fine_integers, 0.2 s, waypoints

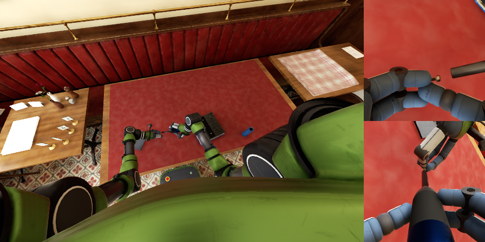R 427 -22 916, 34 70 -63, 57 38 73, 18, tips 0 -17 127, 12 21 131, -12 16 130. L 468 80 824, 28 -59 -76, -64 -70 31, 0, tips 0 3 127, 12 -2 129, -12 -2 129. Base. Camera 94 -14 1737, 43 -10 -90, -23 -97 0
42701,-2228,91585,10928,25772,13413,1837,0,-1723,12713,1151,2053,13094,-1152,1596,12968,46837,7975,82366,24261,-7960,6454,0,0,284,12723,1151,-226,12931,-1152,-217,12917,0,0,0

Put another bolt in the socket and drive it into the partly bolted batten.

42675,-2243,91641,10930,25778,13401,331,0,-412,12000,1151,567,12393,-1151,548,12363,46806,7494,82506,24186,-7905,6439,0,0,-367,12263,1151,252,12638,-1151,359,12561,0,11,2
